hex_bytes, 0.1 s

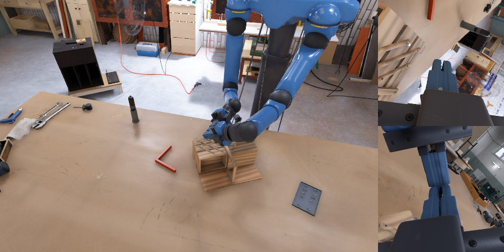R 92 702 752, -58 3 -82, -49 -81 32, 6. L 72 707 731, -62 58 53, -49 -81 31, 2. Base. Camera 948, -1 67 75, 100 1 0

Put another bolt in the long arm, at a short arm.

800800800800800800FF4800800800800800800D1F800800800
